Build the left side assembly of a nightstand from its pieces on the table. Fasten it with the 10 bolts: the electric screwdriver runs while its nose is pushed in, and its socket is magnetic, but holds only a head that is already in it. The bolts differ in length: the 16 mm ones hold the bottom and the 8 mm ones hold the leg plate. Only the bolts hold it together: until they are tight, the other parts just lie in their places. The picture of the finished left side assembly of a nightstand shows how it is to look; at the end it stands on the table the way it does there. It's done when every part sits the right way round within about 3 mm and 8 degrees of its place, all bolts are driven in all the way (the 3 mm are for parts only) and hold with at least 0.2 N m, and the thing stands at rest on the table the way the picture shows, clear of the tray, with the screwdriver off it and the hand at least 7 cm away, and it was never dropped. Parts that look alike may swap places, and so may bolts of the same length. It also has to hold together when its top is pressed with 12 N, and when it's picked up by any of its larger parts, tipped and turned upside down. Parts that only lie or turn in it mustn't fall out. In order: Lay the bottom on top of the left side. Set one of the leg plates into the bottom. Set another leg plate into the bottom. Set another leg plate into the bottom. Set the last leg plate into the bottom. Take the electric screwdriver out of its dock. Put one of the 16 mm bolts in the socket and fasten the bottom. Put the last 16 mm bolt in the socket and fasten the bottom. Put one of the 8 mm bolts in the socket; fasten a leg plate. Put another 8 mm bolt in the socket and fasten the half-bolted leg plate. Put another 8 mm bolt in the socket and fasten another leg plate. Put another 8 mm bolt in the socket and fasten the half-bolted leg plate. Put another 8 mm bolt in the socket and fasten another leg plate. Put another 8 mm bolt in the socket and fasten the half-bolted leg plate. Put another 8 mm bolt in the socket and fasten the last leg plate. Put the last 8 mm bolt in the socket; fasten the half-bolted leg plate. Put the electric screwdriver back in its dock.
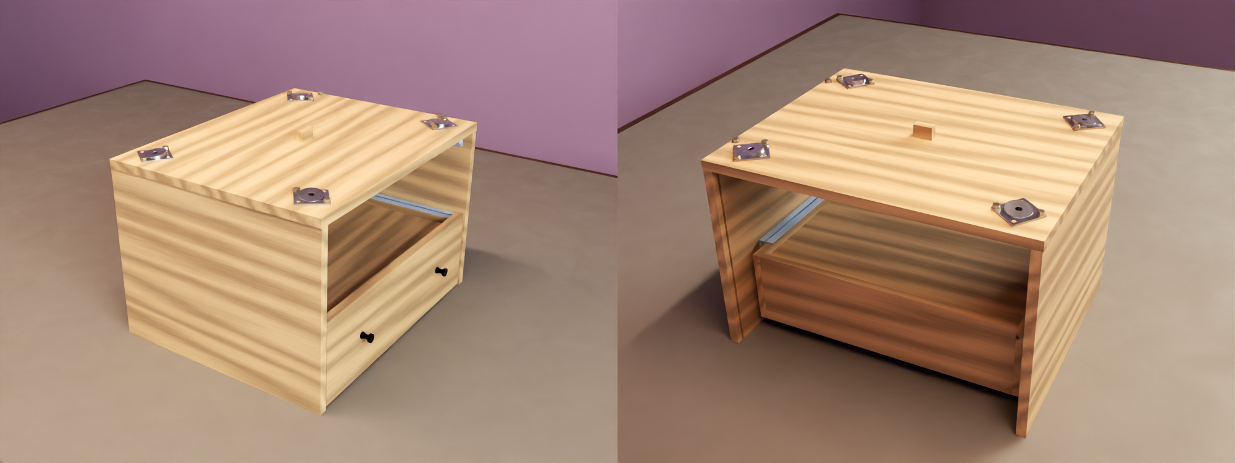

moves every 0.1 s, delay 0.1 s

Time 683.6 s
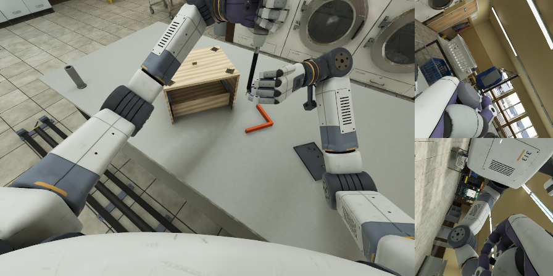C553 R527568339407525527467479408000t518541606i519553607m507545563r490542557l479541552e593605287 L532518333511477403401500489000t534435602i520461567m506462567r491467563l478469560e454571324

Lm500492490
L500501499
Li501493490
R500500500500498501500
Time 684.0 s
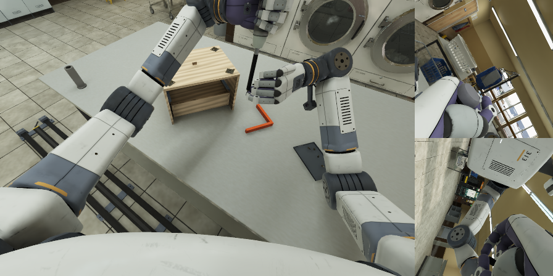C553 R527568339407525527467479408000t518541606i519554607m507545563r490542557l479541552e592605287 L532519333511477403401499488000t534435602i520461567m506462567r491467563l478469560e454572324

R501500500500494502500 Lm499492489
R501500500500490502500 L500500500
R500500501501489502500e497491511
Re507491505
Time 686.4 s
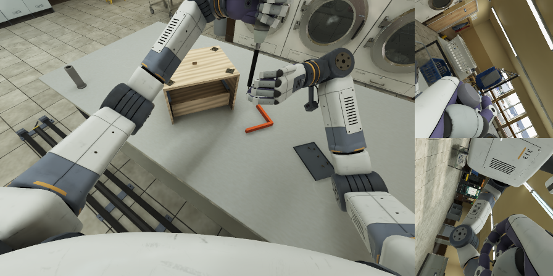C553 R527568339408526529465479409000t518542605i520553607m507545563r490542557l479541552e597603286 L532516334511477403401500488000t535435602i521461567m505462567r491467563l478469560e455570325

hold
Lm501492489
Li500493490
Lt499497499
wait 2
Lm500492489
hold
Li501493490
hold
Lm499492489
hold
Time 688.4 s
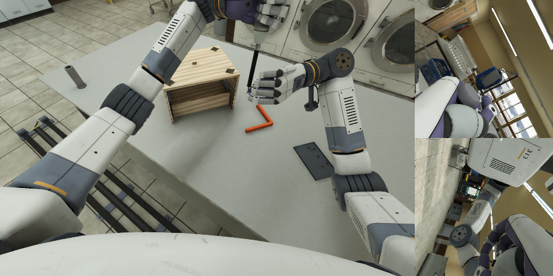C553 R527568339408526529465479409000t518542605i520553607m507545563r490542557l479541552e597603286 L532517334511477403401499488000t535434601i520461567m505462567r491467563l478469560e455570325

hold
Lm500492490
hold
Lt499498499
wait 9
Ll499490488
Lm501492489
hold
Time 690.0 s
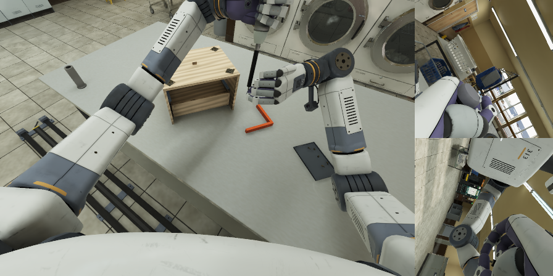C553 R527568339408526529465479409000t518542605i520553607m507545563r490542557l479541552e597603286 L532517334511477403401499488000t535435602i520461567m505462567r491467563l478469560e455570325

hold
hold
hold
Lm500492490
Lt499497499
hold
hold
Li502493490m499492489
hold
hold
Li501493490l500490488
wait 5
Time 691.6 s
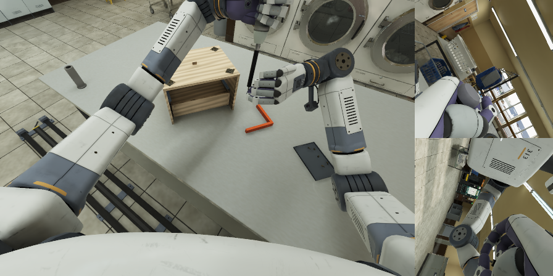C553 R527568339408526529465479409000t518542605i520553607m507545563r490542557l479541552e597603286 L532517334511477403401499488000t535435602i521461567m505462567r491467563l478469560e455570325

Lt499497497
hold
Li500493490
hold
Lm500492490
hold
Lt500497499
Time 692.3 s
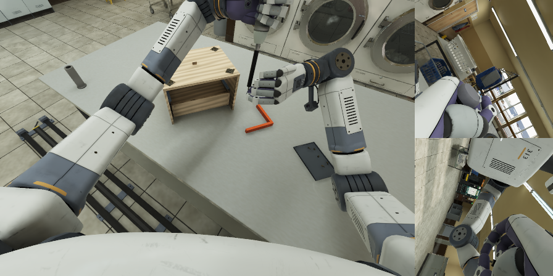C553 R527568339408526529465479409000t518542605i520553607m507545563r490542557l479541552e597603286 L532517334511477403401499488000t534434601i520461567m505462567r491467563l478469560e455570325

Li501493490
hold
hold
hold
hold
Ll499490488
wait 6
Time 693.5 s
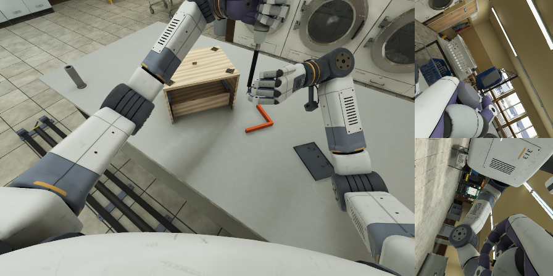C553 R527568339408526529465479409000t518542605i520553607m507545563r490542557l479541552e597603286 L532517334511477403401499488000t535435602i520461567m505462567r491467563l478469560e455570325

hold
Lt499497497m501492489
Lr500490490
hold
hold
Li501493490r499490491
Lt499497499m500492490l500490488
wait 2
Lm499492490
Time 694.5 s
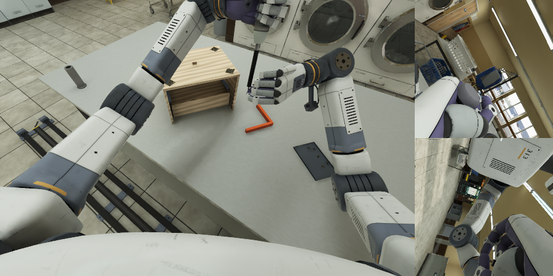C553 R527568339408526529465479409000t518542605i520553607m507545563r490542557l479541552e597603286 L532517334511477403401499488000t535435602i520461567m506462567r491467562l478469560e455570325

Lt499497498r498490491
hold
hold
Ll500491488
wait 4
Lr499489492
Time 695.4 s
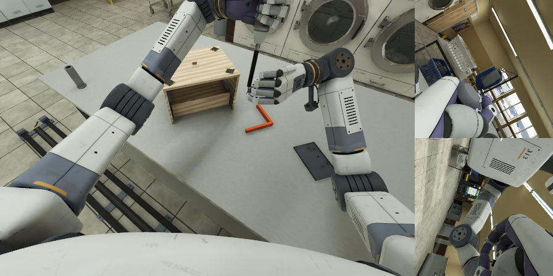C553 R527568339408526529465479409000t518542605i520553607m507545563r490542557l479541552e597603286 L532517334511477403401499488000t535435602i520461567m505462567r491467562l478469560e455570325

hold
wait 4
Ll500491489
Lm500492489
hold
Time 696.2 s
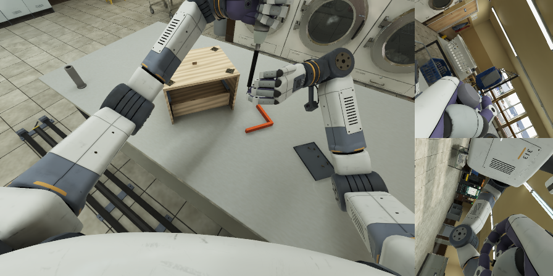C553 R527568339408526529465479409000t518542605i520553607m507545563r490542557l479541552e597603286 L532517334511477403401499488000t535435602i520461567m505462567r491467563l478468560e455570325

Lr499490491
hold
hold
hold
Ll500492488
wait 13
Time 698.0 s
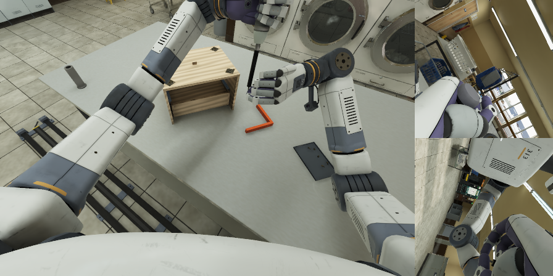C553 R527568339408526529465479409000t518542605i520553607m507545563r490542557l479541552e597603286 L532517334511477403401499488000t535435602i520461567m506462567r491467563l478469560e455570325

hold
hold
Lm501492489
hold
hold
hold
hold
Lm500492489
hold
hold
Lm499492489
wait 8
Lr498490491
hold
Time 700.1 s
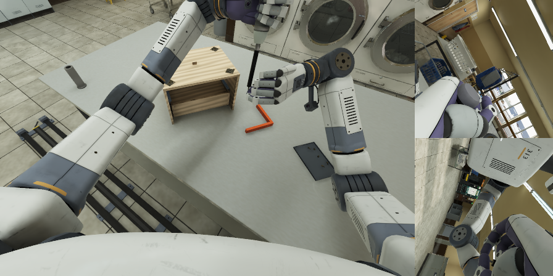C553 R527568339408526529465479409000t518542605i520553607m507545563r490542557l479541552e597603286 L532517334511477403401499488000t535435602i520461567m505462567r491467563l478469560e455570325

hold
hold
Lm500492490r499490491
hold
hold
hold
hold
Li501493491
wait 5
Li501493490
Lr499490491
hold
Lm501492489
hold
hold
hold
Lt499498498
Lm500492489
hold
hold
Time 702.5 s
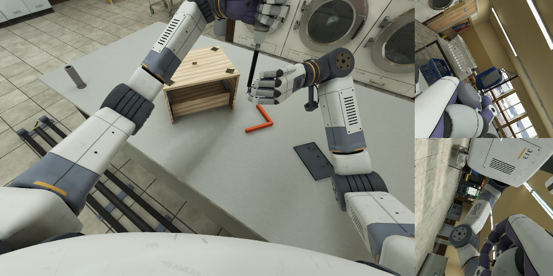C553 R527568339408526529465479409000t518542605i520553607m507545563r490542557l479541552e597603286 L532517334511477403401499488000t535435602i520461567m506462567r491467563l478469560e455570325

Lm499492489
hold
hold
Li500493490
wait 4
Li501493490
hold
Lm500492489
hold
R505498498t500501499i500499499m500500502r500500501l500500501 L500495501t499498499
R511496496t499497500i499503500m500499506r500497503l500500503 L498490503501499500500
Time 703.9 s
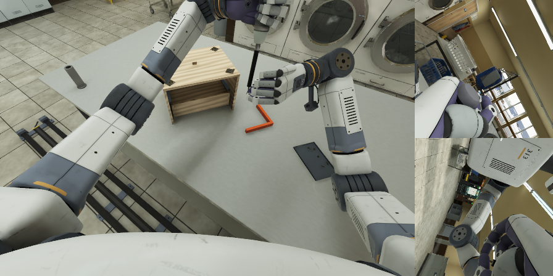C553 R527568339408526529465479409000t518542605i520553607m507545563r490542557l479541552e597603286 L532517334511477403401499488000t534435601i520461567m505462567r491467563l478469560e455570325

R518496494498502499500t499493501i499506501m500499509r500499505l501498506 L489492509502495500500
R521496493495505497500i499506501m500498505r500499504l501498506 L477500516503491501500r500490491
R522497495491509495500m500499504r500500503l500499504 L464509523505486501500
R521498497489511493500m500500502r500500502 L456515526506483501500i501493489
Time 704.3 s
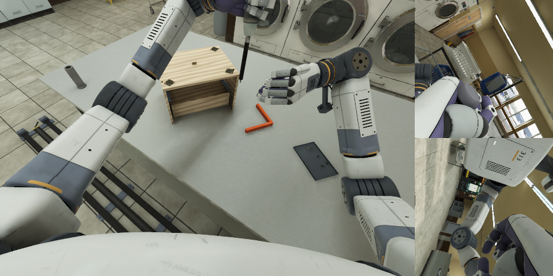C553 R535567337410530532460476412000t517536606i518559608m507543571r490541562l479539558e601603283 L526515339520480404402499480000t534435601i520461567m505462567r491467563l478469560e450569325

R521499498488512493500r500500502l500500502 L452519528507482501500
R520499498488512493500m499501501r500500502 L453519527507483501500r499490491e454508491
R520500498488513493500m499501501r500500502 L454519527507483501500t500497499
R520499498488513493500r500500502 L454519526506483501500
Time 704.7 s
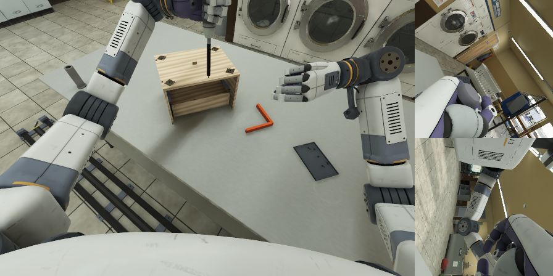C553 R544567336420545540443466425002t517535606i518559608m506543573r490541564l479539560e611600277 L508523351544489411410501455000t534435602i520461567m505462567r491467563l478469560e432574323

R520499497487512493500m500500501 L453519526506482501500l500492488
R520499497487512493500e522485484 L454519526507482501500t499497499
R520500498488512493500 L459519523506484501500m501492490r498490491
R521499499488513493500 L464520520505486501500t499497498i502493490
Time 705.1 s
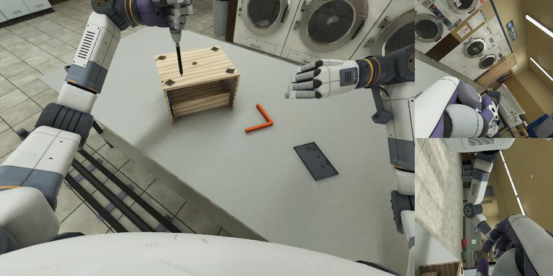C553 R553567336434560544427461444002t517535606i518560608m506543574r490541566l479539560e620595271 L490532362566496425425505434000t535435603i520461566m505462567r491467562l478469560e417577317

R520499499488513493500 L475521513504490501500
R520499499488512493500 L486521507503494501500
R520500498488512493500 L495520502i501493490m500492490
R521501499488513493500 L499516501e496505496
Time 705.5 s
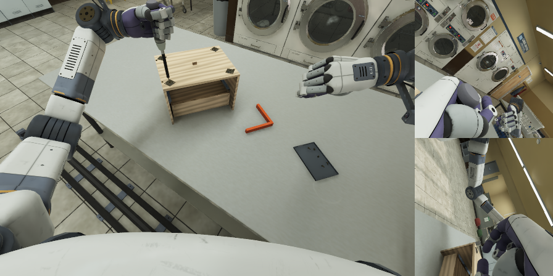C553 R562568335448574543415461465002t517535606i518560608m506543574r490541566l479539560e627589266 L481541367575500434434507425000t535435602i521461566m506462567r491467562l478469560e409581311

R520500499488513493500 L501509500t499497497
R520500499488512493500 Lm499492490
R519500499488512493500
R520500499487512492500
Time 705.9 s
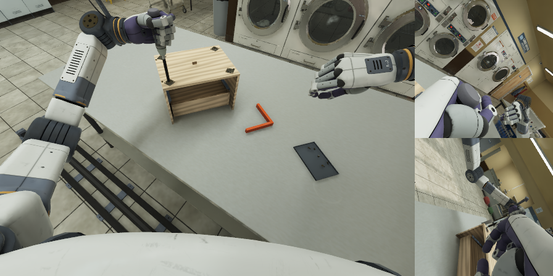C553 R571568335464586537407466488002t517535606i518560608m506543574r490541566l479539560e633581262 L481544368575500433434507426000t535434601i521461566m505462567r491467562l478469560e408583310

R520500499487512492500 Li500493490l501492488
R520500500488513493500
R520500500488513493500
R520499500488512493500 Lr499489492
